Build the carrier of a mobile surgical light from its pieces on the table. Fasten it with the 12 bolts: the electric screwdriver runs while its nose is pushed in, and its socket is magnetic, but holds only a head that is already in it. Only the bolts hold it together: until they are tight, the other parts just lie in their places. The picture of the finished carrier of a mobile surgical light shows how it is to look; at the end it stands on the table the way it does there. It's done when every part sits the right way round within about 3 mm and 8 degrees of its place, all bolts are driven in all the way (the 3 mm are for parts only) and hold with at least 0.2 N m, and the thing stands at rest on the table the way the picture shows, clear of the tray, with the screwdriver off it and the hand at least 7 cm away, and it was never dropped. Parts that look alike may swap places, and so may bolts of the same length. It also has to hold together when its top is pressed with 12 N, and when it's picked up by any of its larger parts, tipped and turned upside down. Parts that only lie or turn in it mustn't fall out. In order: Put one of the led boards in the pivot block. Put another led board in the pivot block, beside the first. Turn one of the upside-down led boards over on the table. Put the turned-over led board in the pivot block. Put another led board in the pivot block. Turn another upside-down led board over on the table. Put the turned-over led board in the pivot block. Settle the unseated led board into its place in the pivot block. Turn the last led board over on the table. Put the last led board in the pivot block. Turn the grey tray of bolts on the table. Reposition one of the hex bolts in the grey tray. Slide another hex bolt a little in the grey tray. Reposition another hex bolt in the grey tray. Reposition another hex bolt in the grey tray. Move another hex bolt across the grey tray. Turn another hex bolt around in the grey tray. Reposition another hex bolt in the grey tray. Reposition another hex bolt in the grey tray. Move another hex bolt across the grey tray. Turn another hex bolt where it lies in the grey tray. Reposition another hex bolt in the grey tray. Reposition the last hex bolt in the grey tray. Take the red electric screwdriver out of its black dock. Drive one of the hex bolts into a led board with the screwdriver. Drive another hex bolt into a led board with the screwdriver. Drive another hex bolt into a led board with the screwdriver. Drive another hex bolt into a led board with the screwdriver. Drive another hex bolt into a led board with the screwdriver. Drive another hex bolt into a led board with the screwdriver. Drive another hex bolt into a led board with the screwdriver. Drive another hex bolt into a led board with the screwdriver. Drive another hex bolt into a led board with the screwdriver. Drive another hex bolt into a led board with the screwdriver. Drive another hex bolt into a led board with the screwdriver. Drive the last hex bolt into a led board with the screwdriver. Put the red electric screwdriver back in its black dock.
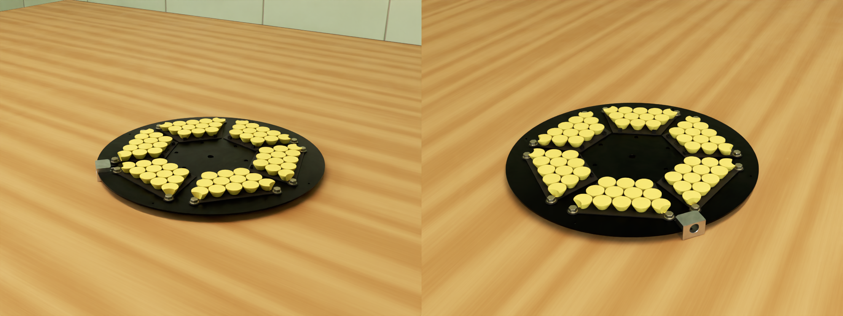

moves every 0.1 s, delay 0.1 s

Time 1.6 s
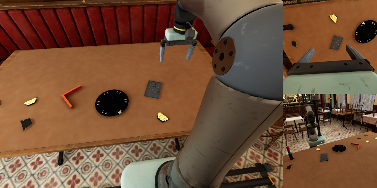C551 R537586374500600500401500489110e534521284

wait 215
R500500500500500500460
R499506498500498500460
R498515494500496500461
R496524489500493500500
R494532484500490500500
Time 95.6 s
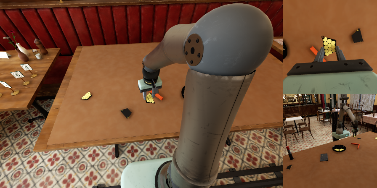C551 R515640364500600500403500477037e530524295

R551503510500511499500
R549504510500510499500
R549506510500510500500
R549507509500511500500
R549509509500511500500
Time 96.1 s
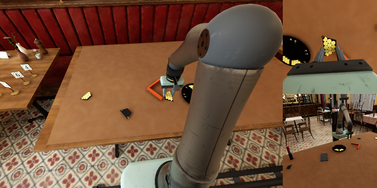C551 R543642369500600500400500498037e537526301

R549510510500510500500
R550511510500510499500
R550511510501510499500
R550511509501510500500
R550511508500510500500
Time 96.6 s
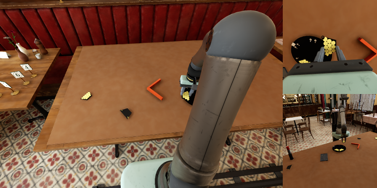C551 R571648375500600500402500517037e547532312

R549511509500510499500
R548512510500510499500
R549512510500510500500
R546511510501509500500
R535508507501507499500
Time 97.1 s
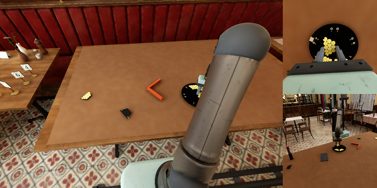C551 R598654381500600500407500536037e559542322

R522505504500505499500
R510502501
R503501500
hold
hold
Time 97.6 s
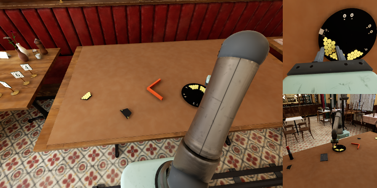C551 R607656382501600500409501542037e562545324

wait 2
R499504500501499503500
R499508501502497505500
R501508501502498503500
R500506500
R500505499
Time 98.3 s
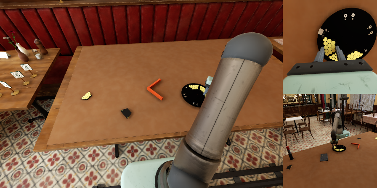C551 R607659383496600502408496539037e565546324

R500504500
R500502500
R500502500
hold
hold
hold
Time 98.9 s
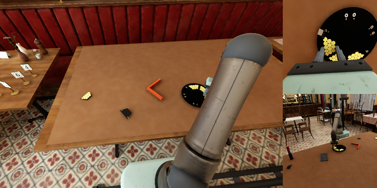C551 R607660382496600502408496539037e565547325

R500501500500500501508
hold
hold
hold
hold
R500495500
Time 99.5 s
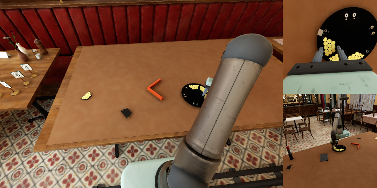C551 R607661382496600502408495539045e566547325

R500489500
R500483500
R500480500
R500480499
R500484499
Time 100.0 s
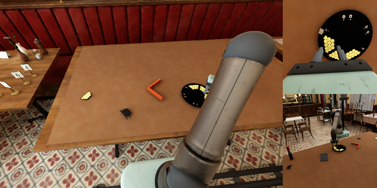C551 R607653382496600502408495539045e564543321

R501491500
hold
hold
R500500500
hold
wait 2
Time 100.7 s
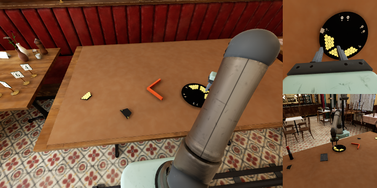C551 R607649382496600502408495539045e563542320

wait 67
R495499500500500500505
R486498500
R474496501
R462494501500500499500
R455493501500501499500
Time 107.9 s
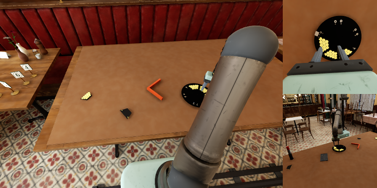C551 R596648382496600502408496540050e557539318

R452492501
R451493501499501500500
R451493501
R451493502500501500500
R451493502500501500500
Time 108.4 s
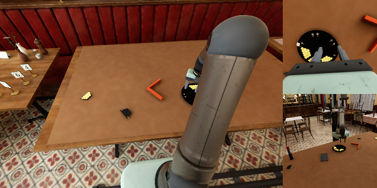C551 R569644383497600502409496541050e544533313

R451494502499501500500
R451494501499501500500
R451494501500501500500
R451495501500501500500
R451496501500501500500
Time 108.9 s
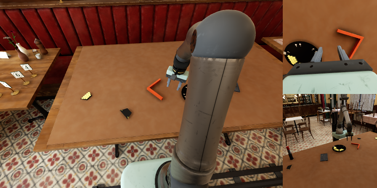C551 R541640383498600501410497543050e534530309

R452497502500501500500
R452498501
R450499500499501500500
R450500500
R451502502500501500500
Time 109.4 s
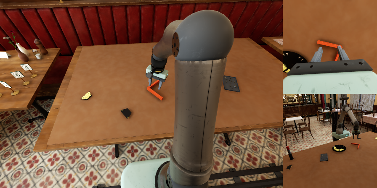C551 R514639384498600501411498545050e525530309

R451502502
R451501502500501500500
R451502501
R452503501500501500500
R451505501
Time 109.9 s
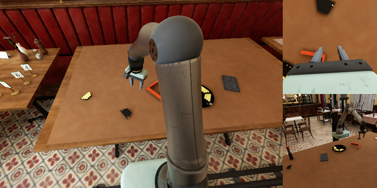C551 R486641384499600501412499547050e514534312

R450507502
R450508502500501499500
R451507501
R452508501
R453509501500501501500
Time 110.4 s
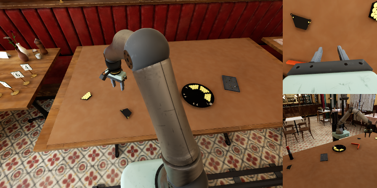C551 R459645385500600500412500548050e500542317

R452508501
R452507501500501500500
R452507501
R452508501
R452508501500501500500
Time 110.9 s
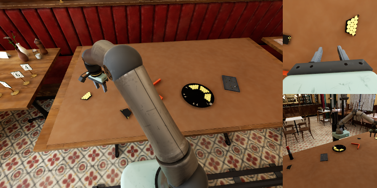C551 R432649385500600500413500549050e485555321

R453508501
R460507501
R471505501
R482502501
hold
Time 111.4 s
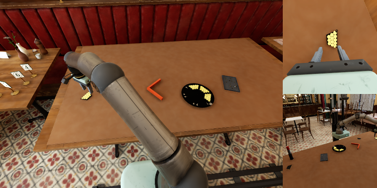C551 R413652386500600500414500550050e474568323

R499500500
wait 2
R500500500
R499505499500501500500
R497512498500502500500
R496516498
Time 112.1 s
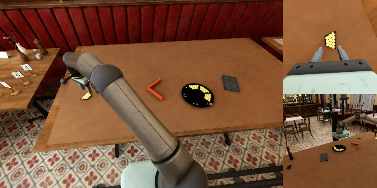C551 R412654385500600500414500551050e473570323

R497517498500501500500
R498516498
R499513499
R500508500
hold
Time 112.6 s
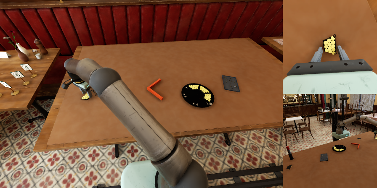C551 R411662385500600500415500552050e472573324

R500501500
R500500500500501500497
hold
R500500500500500500497
hold
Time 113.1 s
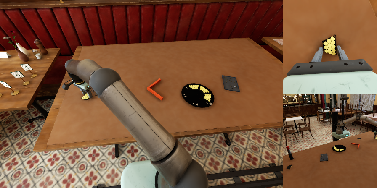C551 R411662385500600500415500553044e472573324

R500500500500500500497
hold
R500500500500500500497
hold
R500500500500500500497
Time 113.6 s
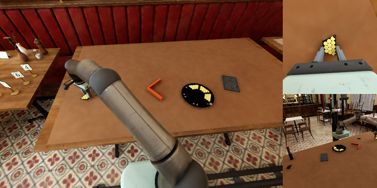C551 R411662385500600500415500553037e472573324

hold
R500500500500500500497
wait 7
R500492499
R501483499
R510478500
R522478502500499500500
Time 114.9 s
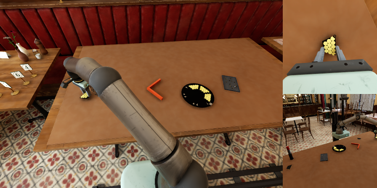C551 R413656384500600500415500553037e474569323

R535482503
R544487503500499500500
R549488504500499500500
R551487503500499499500
R551488502500499499500
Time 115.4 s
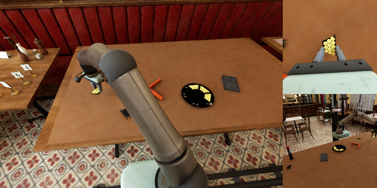C551 R437648386500600500414500551037e488552320

R550489502500498500500
R550489502
R550490502
R549491502499499499500
R550491502
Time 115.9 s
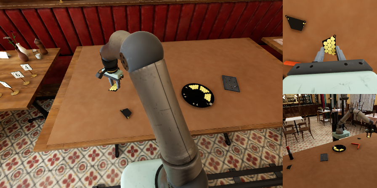C551 R465642387500600500413500549037e503541317

R550492502500499500500
R550494503500499500500
R550497504500499499500
R551499504500498499500
R551501503
